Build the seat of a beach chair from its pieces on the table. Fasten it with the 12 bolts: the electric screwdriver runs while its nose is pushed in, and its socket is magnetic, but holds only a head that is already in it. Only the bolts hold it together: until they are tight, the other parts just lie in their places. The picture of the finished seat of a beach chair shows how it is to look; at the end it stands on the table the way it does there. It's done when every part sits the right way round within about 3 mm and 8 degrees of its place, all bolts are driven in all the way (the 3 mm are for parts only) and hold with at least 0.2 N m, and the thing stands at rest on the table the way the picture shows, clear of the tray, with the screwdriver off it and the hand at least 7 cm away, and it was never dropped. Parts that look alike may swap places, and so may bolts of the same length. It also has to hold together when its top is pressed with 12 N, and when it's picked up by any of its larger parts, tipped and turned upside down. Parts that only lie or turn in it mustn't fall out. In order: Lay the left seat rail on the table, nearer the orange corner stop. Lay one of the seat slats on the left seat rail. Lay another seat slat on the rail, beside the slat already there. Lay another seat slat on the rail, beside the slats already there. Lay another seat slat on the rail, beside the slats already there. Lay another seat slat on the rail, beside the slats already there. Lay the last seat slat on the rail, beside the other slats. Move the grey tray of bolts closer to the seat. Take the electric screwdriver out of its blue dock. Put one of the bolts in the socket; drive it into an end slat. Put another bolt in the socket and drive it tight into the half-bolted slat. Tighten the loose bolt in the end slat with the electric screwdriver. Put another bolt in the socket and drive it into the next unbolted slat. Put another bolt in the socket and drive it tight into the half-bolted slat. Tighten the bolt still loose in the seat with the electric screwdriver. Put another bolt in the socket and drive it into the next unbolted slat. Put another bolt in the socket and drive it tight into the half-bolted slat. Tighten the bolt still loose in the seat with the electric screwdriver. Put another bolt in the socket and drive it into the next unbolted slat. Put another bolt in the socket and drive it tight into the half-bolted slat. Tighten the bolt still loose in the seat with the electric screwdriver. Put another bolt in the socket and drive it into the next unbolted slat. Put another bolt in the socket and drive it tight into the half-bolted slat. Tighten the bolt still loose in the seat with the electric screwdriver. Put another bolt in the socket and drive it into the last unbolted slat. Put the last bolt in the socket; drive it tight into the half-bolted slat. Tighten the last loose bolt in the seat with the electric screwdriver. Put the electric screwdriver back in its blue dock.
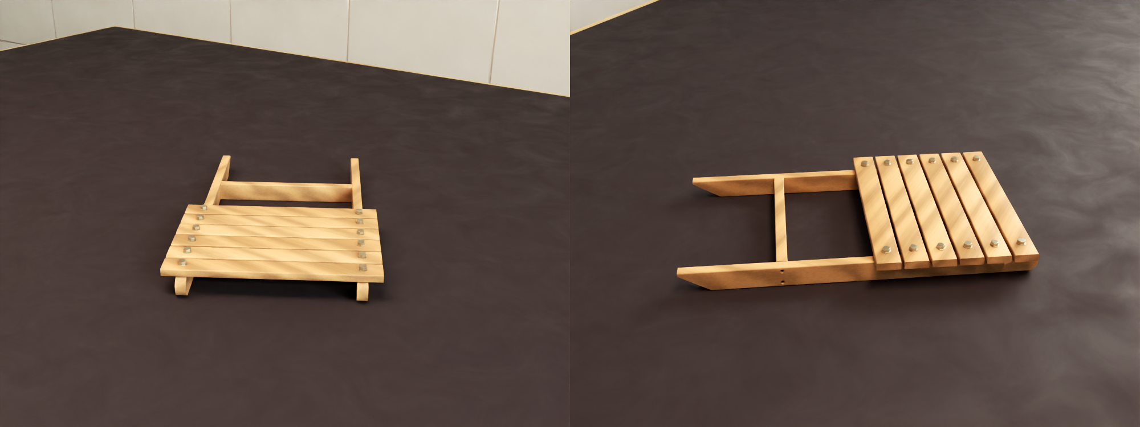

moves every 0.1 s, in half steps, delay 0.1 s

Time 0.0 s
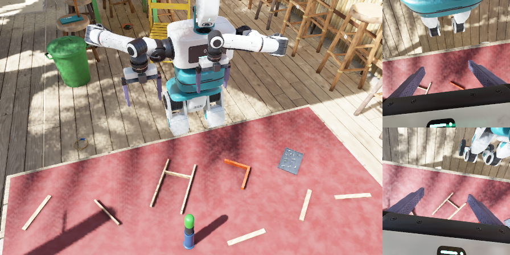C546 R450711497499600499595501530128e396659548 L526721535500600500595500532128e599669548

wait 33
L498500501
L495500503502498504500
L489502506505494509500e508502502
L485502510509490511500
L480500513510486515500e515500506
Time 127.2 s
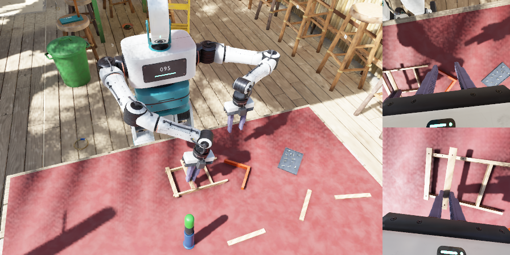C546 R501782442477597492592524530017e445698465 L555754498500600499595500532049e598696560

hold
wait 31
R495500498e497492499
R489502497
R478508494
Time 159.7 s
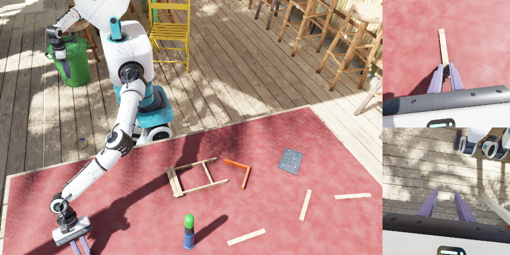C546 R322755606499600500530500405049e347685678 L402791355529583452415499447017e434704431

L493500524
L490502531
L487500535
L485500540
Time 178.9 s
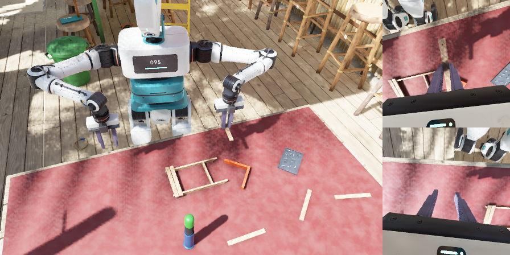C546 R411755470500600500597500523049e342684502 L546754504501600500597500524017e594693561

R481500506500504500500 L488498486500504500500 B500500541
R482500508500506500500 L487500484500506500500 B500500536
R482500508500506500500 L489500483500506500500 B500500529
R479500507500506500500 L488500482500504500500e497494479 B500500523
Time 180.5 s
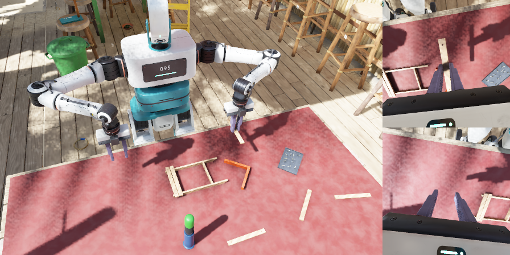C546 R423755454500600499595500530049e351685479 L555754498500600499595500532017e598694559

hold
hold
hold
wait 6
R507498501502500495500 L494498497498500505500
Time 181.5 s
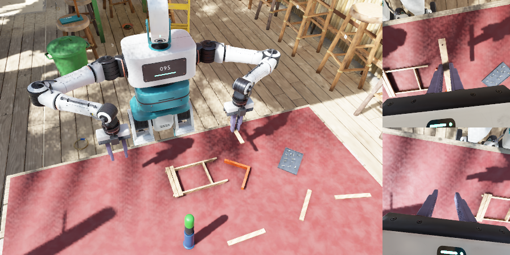C546 R423755454500600499595500530049e351685479 L555754498500600499595500532017e598694559

R521496500504500486500 L481496490496500514500
R543492499507500476500 L459492479491500525500
R569488496513500461500 L434486468488500541500
R587482496517500447503 L418480459485500552500
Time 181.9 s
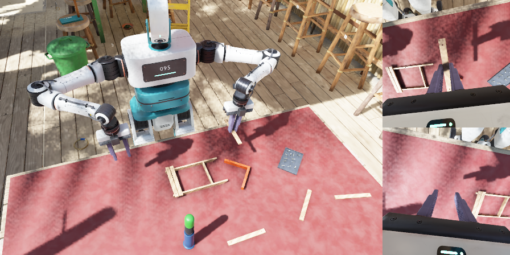C546 R428754454510599502595490530049e350686480 L550753495490599496594511531017e598694560

R596478495518500442500 L410476453482500558500
R598472496518500438500 L405474452480500563500
R600470495518500438500 L405472452480500563500
R599468493518500438494e507526492 L407470451480500563500
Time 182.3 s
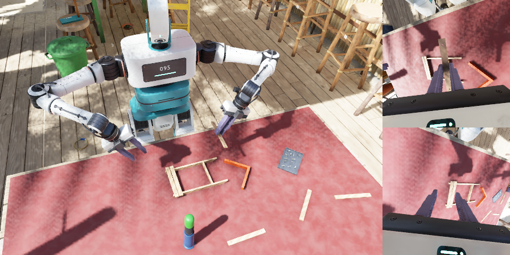C546 R448749453549586516581448526052e349690481 L531748485450585484581552527017e598698563

R597468494519500435500 L408468450480500563500e494534494
R596466493519500435493 L411468451480498563500
R594466492520502437500e531572478 L414466452480498563500
R589468492519502439500e540596482 L419468453481498561500e475578471
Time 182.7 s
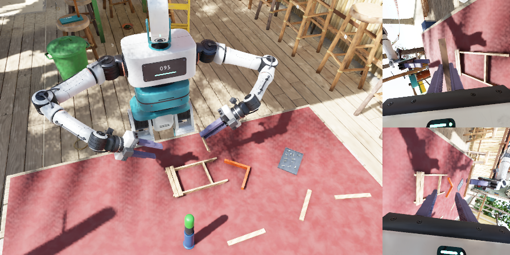C546 R469741452582550528548414515052e353697477 L512741474418550473547587516017e597706561

R582468491517502443500e549606489 L426468456481498556500
R564472492513502454500e549594498 L440472465485498547500e452596479
R543482495509502467500e540574506 L458482478491498533500e453588489
R524488498506502481500 L478488489494500519500
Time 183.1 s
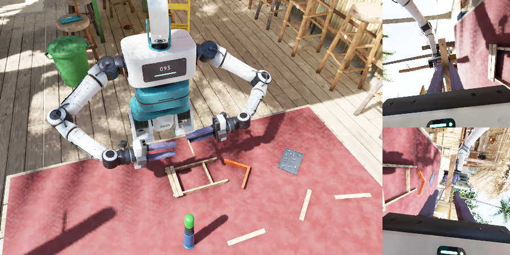C546 R487735451594510531510401502045e363718475 L496735465405509469508600503017e589725554

R510496501502500492503 L491496496
hold
R500500500
hold
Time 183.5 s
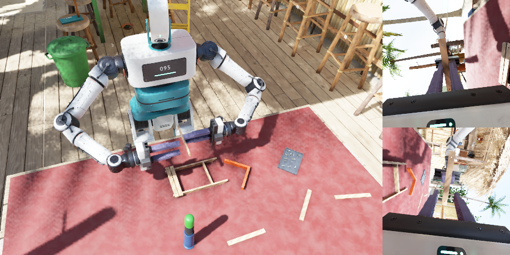C546 R490733450595501531501400500045e366724475 L494734463405500468500600500017e585732553

R500500500500502500496
hold
hold
R500500500500498500506
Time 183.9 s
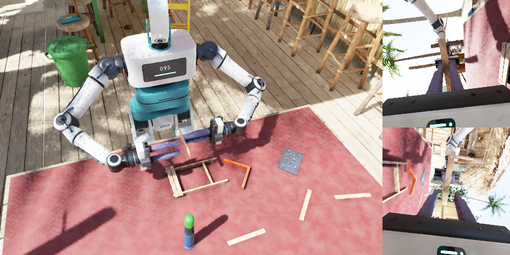C546 R490733450595501530501400500048e366724475 L494734463405500468500600500017e585732553

hold
hold
hold
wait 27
R504500503500500500494
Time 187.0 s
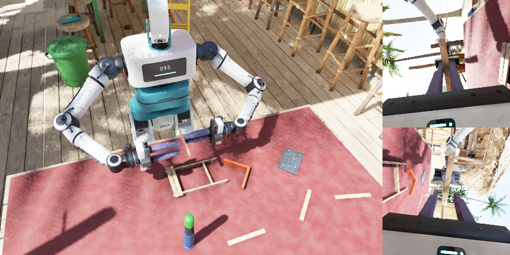C546 R490733450595501531501400500044e366724475 L494734463405500468500600500017e585732553

R512500505e505512502
R522500506500500500488
R527500508e519522501
R525500509
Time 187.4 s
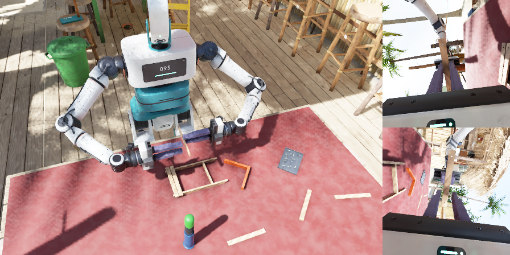C546 R493733451595501531501400500032e368726475 L494734463405500468500600500017e585732553

R517500506e512518505
R510500501
hold
R500500500
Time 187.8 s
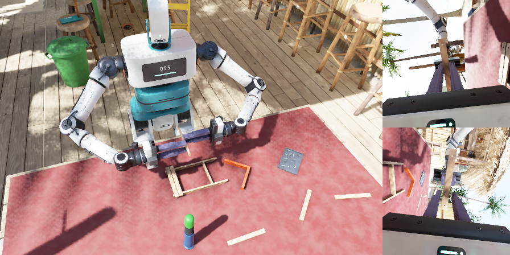C546 R496733453595501531501400500032e371730476 L494734463405500468500600500017e585732553

hold
R500500500
hold
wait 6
Re503510505
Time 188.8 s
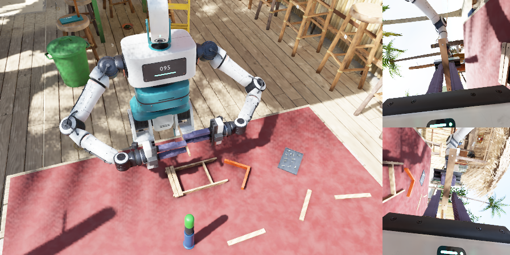C546 R496733453595501531501400500032e371730476 L494734463405500468500600500017e585732553

R501500502
Re503512505
hold
hold
